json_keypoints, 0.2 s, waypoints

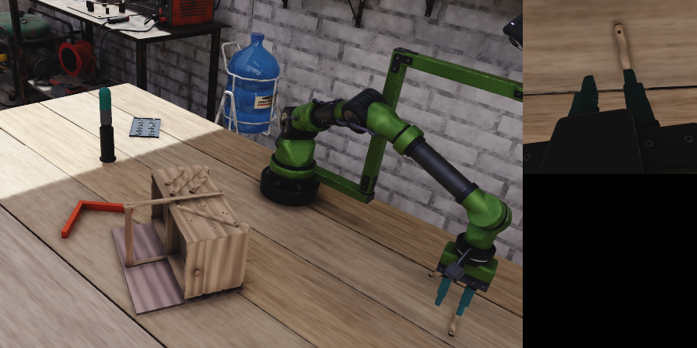R 176 530 59, 0 -1 -100, -13 99 -1, 32. Camera 1016 626 708, -71 -51 -49, -63 77 12
{"arm": {"points": [176.6, 531.2, 178.9, 179.4, 504.5, 59.1, 172.7, 555.8, 58.7]}}

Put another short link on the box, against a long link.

{"arm": {"points": [168.5, 544.9, 171.0, 172.5, 519.5, 51.0, 163.4, 570.5, 51.1]}}
